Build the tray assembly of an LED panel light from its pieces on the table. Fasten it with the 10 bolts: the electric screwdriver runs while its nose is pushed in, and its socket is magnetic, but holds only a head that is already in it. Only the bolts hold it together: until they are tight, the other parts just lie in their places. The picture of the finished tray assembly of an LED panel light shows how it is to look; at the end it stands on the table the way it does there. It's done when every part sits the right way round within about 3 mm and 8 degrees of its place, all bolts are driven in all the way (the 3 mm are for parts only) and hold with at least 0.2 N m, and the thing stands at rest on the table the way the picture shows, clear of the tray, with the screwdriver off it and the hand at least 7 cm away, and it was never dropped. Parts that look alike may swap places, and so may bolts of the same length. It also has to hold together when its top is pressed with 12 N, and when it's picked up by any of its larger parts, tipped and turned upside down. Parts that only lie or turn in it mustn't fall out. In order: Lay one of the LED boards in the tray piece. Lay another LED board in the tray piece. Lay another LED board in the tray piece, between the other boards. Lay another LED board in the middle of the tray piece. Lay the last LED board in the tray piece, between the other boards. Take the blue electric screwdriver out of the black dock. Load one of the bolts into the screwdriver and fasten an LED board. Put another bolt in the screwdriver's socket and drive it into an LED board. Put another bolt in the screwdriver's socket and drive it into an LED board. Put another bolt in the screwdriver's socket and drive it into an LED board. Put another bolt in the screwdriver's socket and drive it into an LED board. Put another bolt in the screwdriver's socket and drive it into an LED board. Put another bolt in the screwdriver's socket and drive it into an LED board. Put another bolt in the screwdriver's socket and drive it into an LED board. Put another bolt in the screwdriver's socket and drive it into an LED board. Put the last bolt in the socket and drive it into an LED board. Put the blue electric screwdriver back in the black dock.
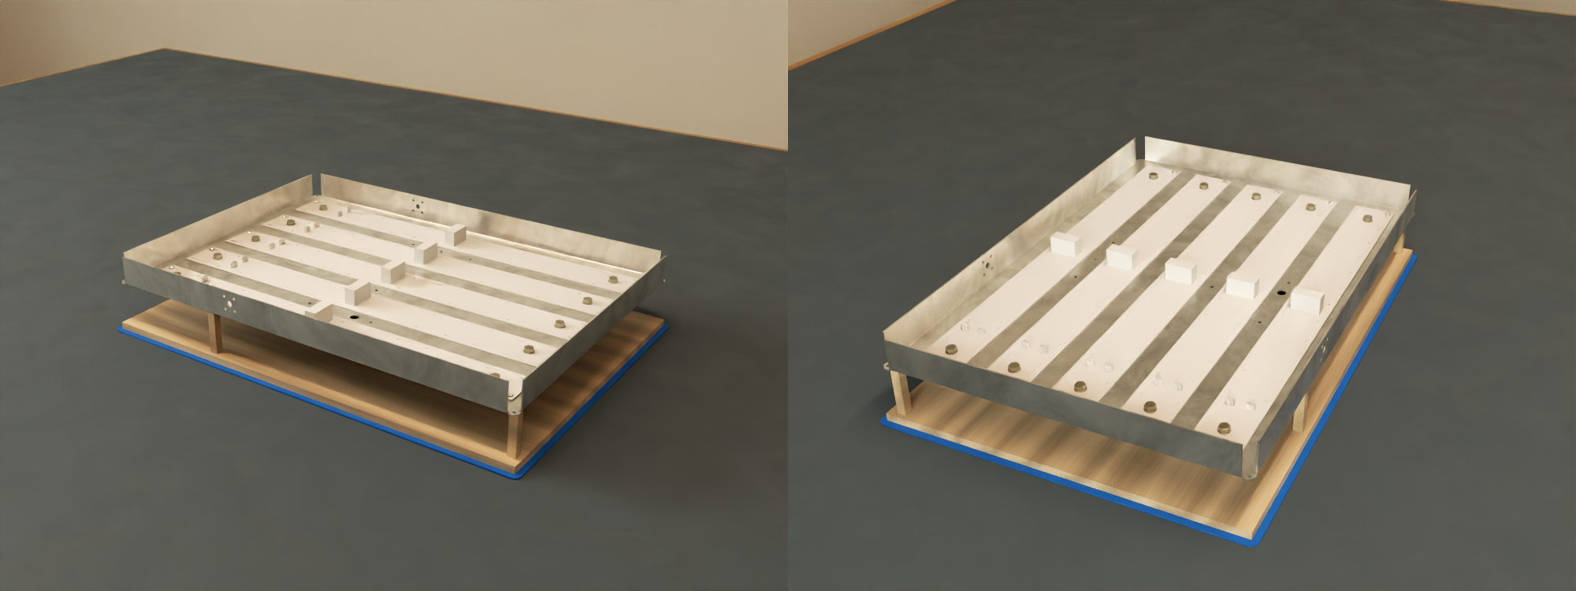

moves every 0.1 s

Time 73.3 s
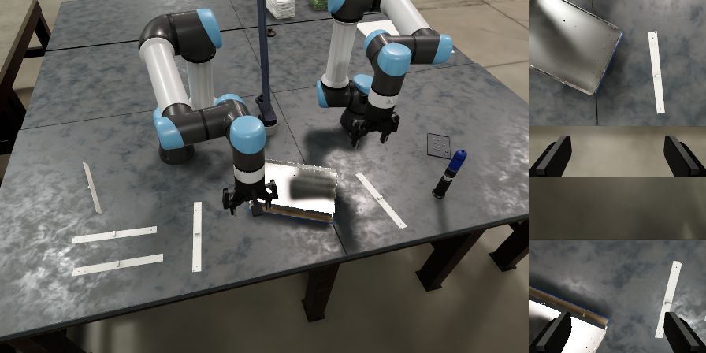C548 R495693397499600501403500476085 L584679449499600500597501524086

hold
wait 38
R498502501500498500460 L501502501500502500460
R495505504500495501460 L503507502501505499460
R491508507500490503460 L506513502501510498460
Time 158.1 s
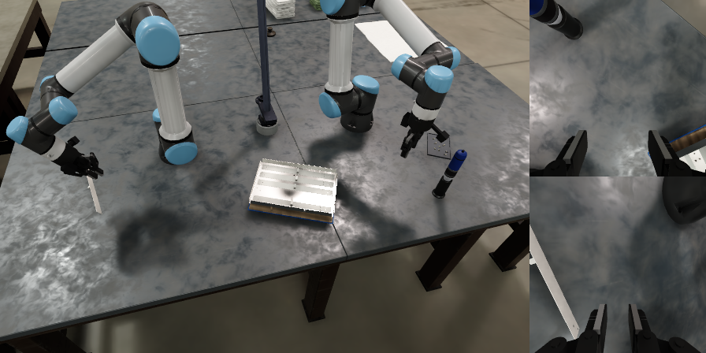C548 R352730466543588518589455508022 L630708473499600500434499425060

R470500499514524503500
R470501499515524503500
R470501499515524504500
R469502499515524504500
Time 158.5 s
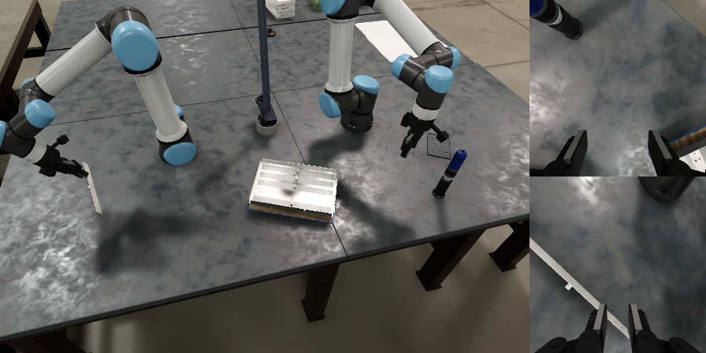C548 R338730465546586522586462466022 L630708473499600500434499425060

R470502499515523504500
R471502499515523504500
R470501500516523505500
R471501500515523505500
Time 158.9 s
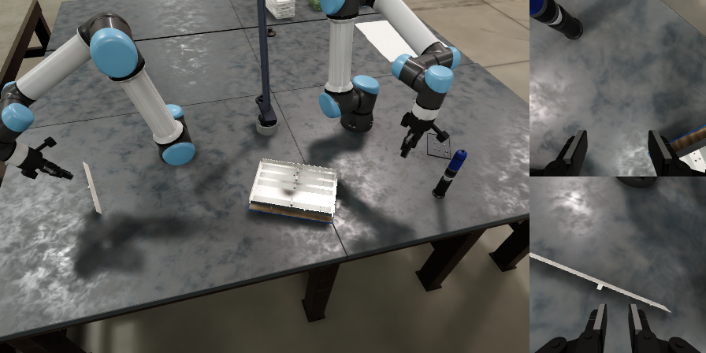C548 R327731465549584525572478435022 L630708473499600500434499425060

R474500500514520504500
R478500499512517503500
R484501499509513503500
R488501500506509502500
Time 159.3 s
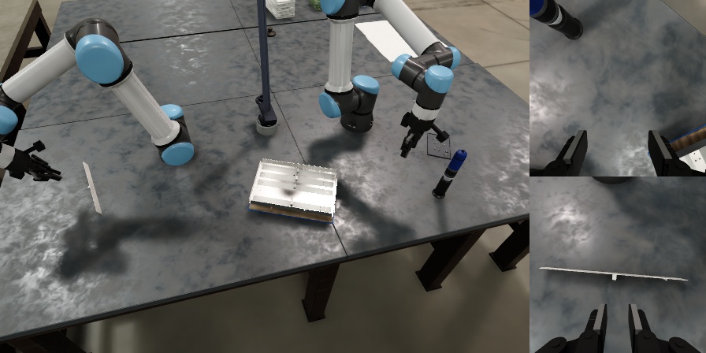C548 R317731465551581527552496415022 L630708473499600500434499425060

R492500500504506502500
R495500500503503501500
hold
R499501500
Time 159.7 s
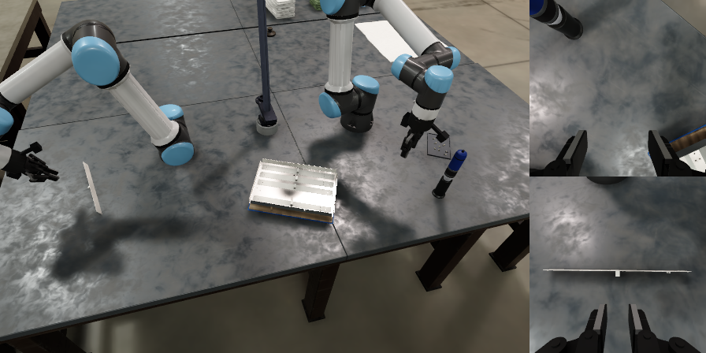C548 R315731465552581528548500412022 L630708473500600500434499425060

hold
R500500499500501500500
hold
R500500500
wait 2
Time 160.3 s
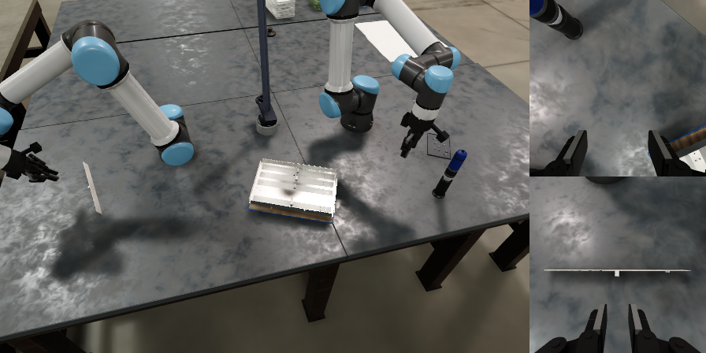C548 R315731465552581528548500412022 L630708473500600500434499425060

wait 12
R501502501
R503508502
R506516504
R511524507
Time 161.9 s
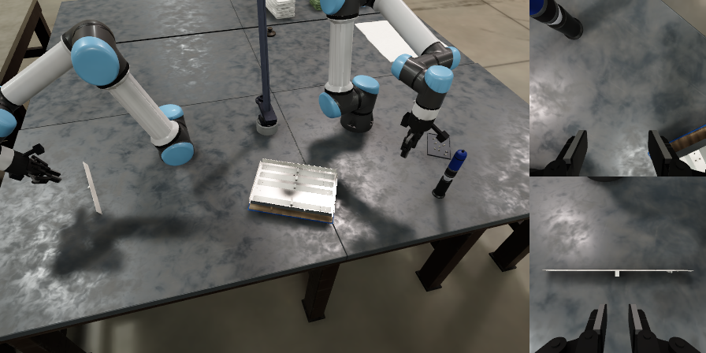C548 R316733465552581528548500412022 L630708473499600500434499425060

R513528508
R513528507
R511525506
R509520505
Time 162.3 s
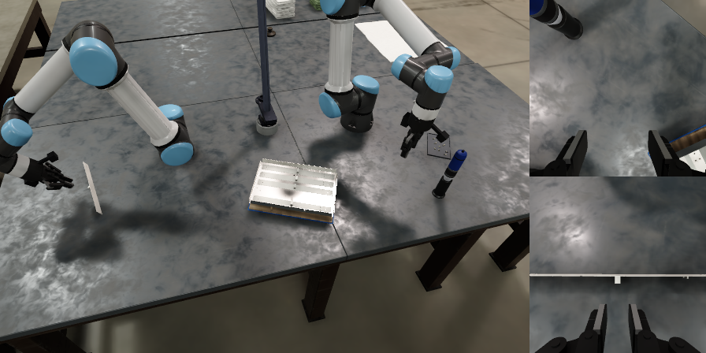C548 R322746469552581528547500412022 L630708473499600500434499425060

R507515504
R505510502
R503508501
R502505501
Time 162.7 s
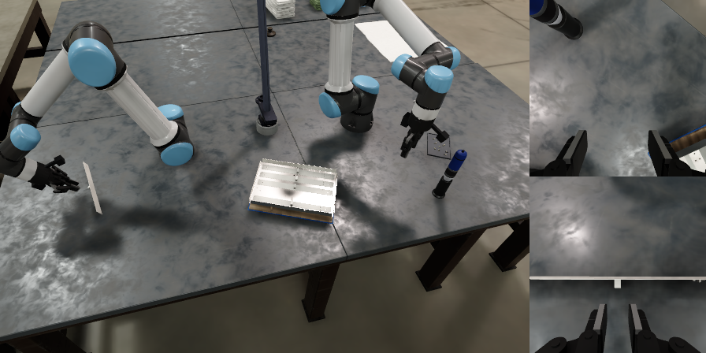C548 R324752470552581528548500412022 L630708473499600500434499425060

R501503501
R500501500500501501500
hold
R500500500500500500500
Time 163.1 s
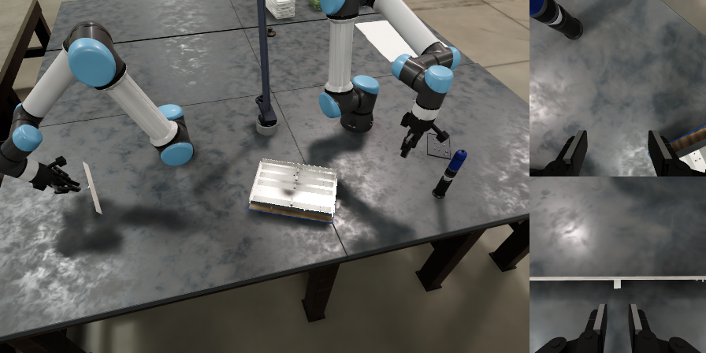C548 R324753470552581527547500412022 L630708473499600500434499425060

hold
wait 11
R503504502
R506508504
R508510505500501500500
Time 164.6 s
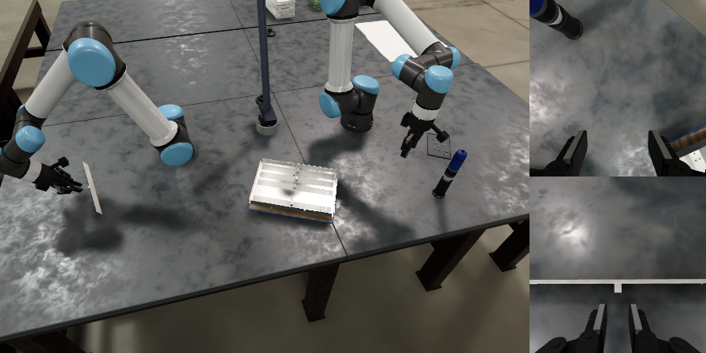C548 R326755471552581527547500412022 L630708473499600500434499425060

R507508504
R506506503
R505504503
R503503502
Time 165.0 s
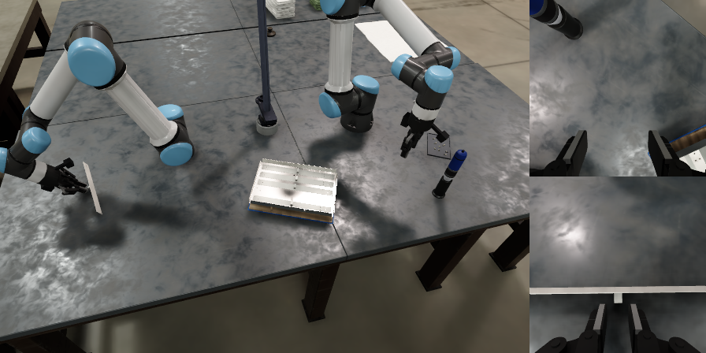C548 R328757473552581527546500411022 L630708473499600500434499425060

R502503502
hold
hold
hold
R500500500500500500486
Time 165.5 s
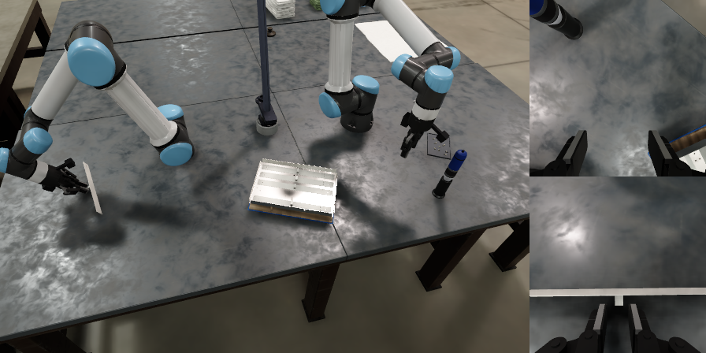C548 R329758473552581527546500411022 L630708473500600500434499425060

hold
hold
R500500500500500500497
hold
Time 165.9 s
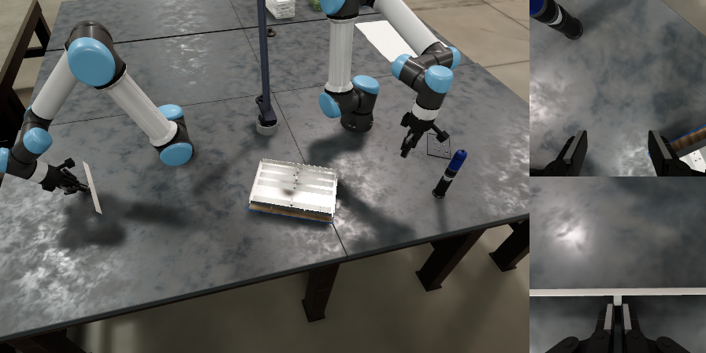C548 R329758473552581527546500411006 L630708473500600500434499425060

hold
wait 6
R502499499499499501500
R504497496497499504500
R506493492495498509500
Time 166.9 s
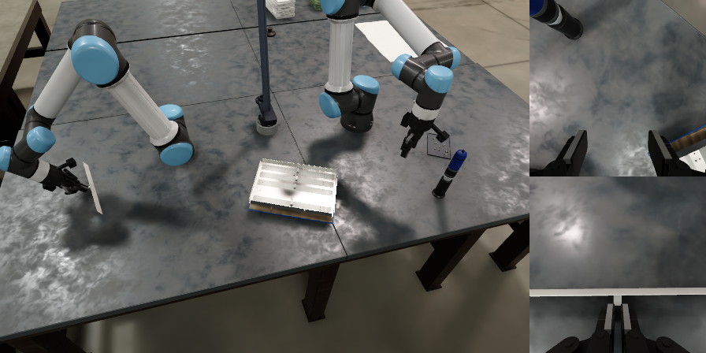C548 R330757472548584525547499412006 L630708473500600500434499425060

R509490487492496514500
R514490479490493516500
R521492468488490516500
R525494459487487515500
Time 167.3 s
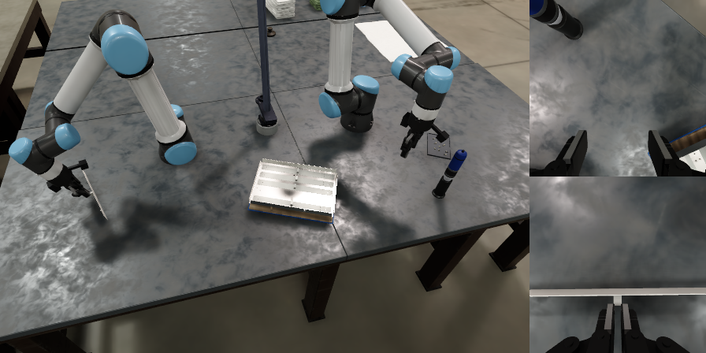C548 R337754461525596515558498419006 L630708473500600500434500425060

R526496455488486514500
R527497453489486513500
R527498453489486512500
R527499453487485512500
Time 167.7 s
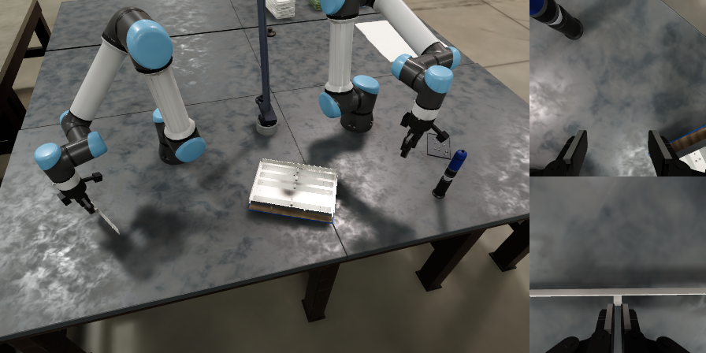C548 R348753440504600502575499434006 L630708473500600500434500425060

R528501454485485511500
R528501455483485510500
R527501457483485509500
R525501462483487510500
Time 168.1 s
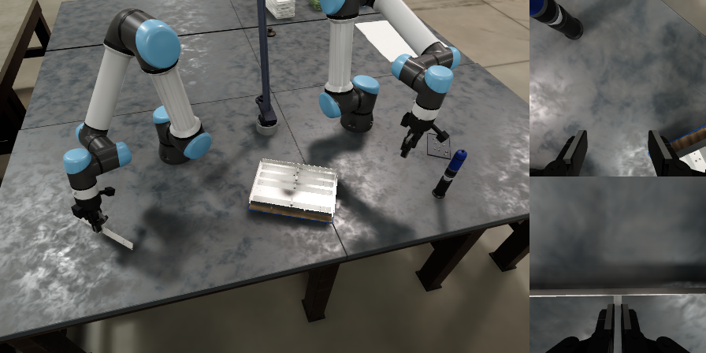C548 R360753421490597479588498452006 L630708473500600500434500425060

R520503471482490510500
R515505480482492509500
R509507490483495508500
R507509498485498506500
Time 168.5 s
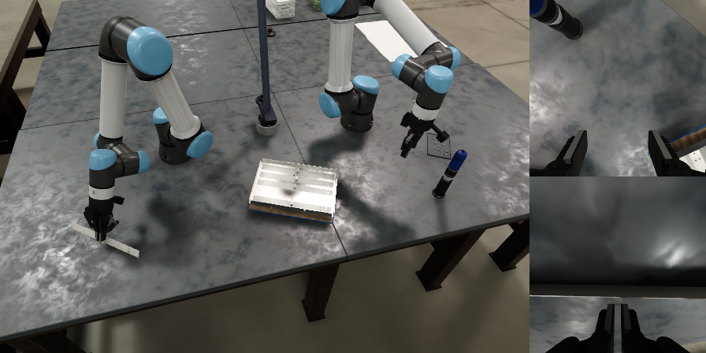C548 R365753414479587454592501461006 L630708473499600500434499425060

R507513502490499503500
R506516503495499500500
R506518503
R506520504502499496516
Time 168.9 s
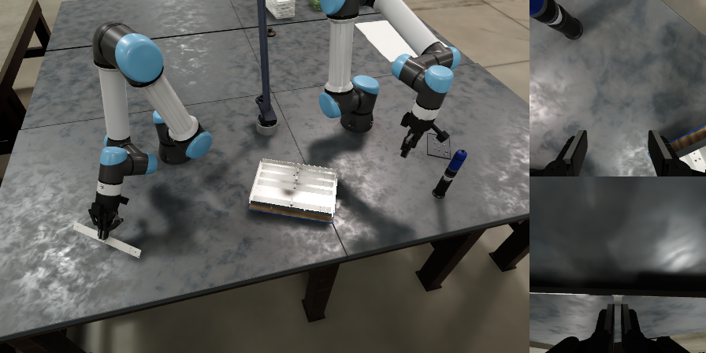C548 R366754416476582448592502461006 L630708473499600500434499425060

R505520501506499494500
R504518498508500494500
R500510498508500496500
R499500500500500500505
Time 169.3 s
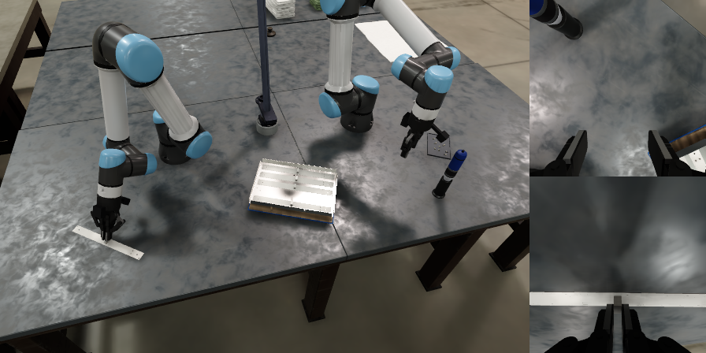C548 R368757416480585451593500462020 L630708473499600500434499425060

hold
R500495502499500501493
hold
hold
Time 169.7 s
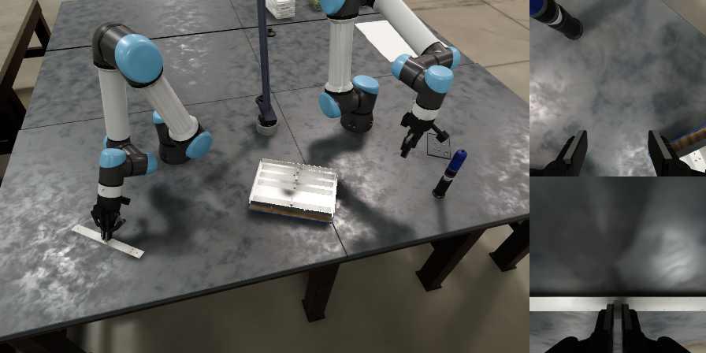C548 R368757417479584450593500462008 L630708473500600500434499425060

hold
hold
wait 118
R500500500500500500497
R500501500
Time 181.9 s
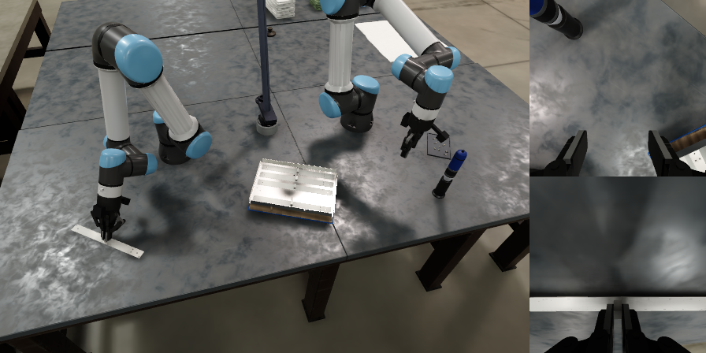C548 R368757417479584450593500462007 L630708473500600500434499425060

R500503500
R500503500
R500503500500500500515
hold
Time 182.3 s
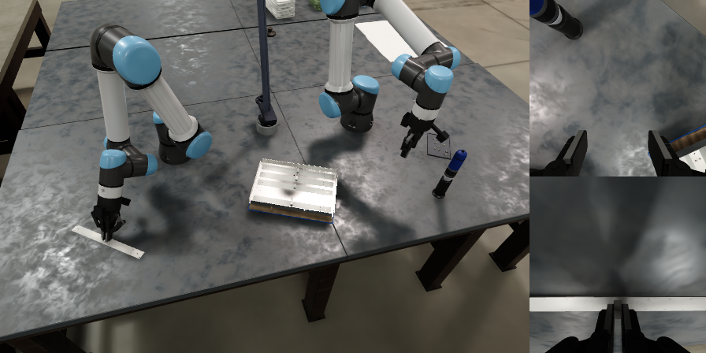C548 R368758417479584450593500462010 L630708473499600500434499425060

hold
hold
hold
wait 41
R500500500500500500478
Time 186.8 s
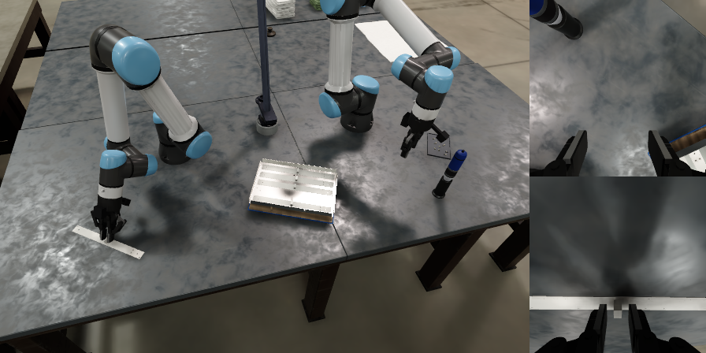C548 R368758417479584450593500462022 L630708473500600500434499425060

hold
hold
hold
R500497500
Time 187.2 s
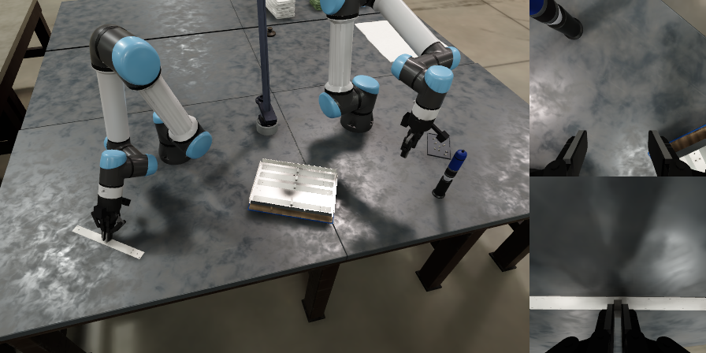C548 R368758417479584450593500462007 L630708473500600500434499425060

R500491500
R500486500
R500485500
R500488500
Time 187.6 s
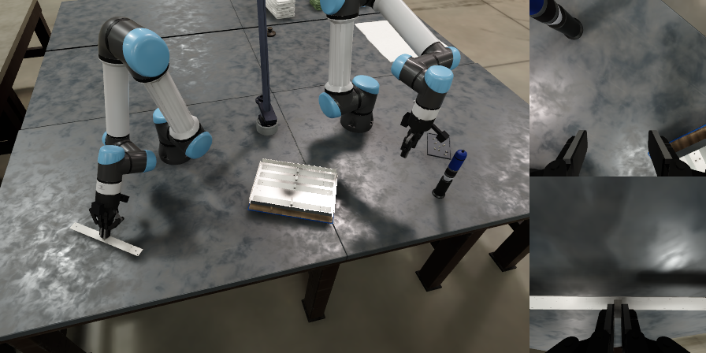C548 R368752417479584450593500462007 L630708473500600500434499425060

hold
hold
hold
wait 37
R500498500
